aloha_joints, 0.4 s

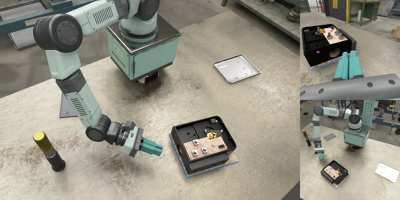R joints 74 77 28 102 64 52 1, 436 -225 90, 73 64 -24, 68 -70 22, 6. Camera 662 -489 829, -46 40 -80, 57 82 8
[1.297, 1.347, 0.496, 1.775, 1.121, 0.900, 0.021, 0.06]

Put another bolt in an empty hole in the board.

[1.175, 1.351, 0.553, 1.806, 1.147, 0.888, 0.189, 0.00]
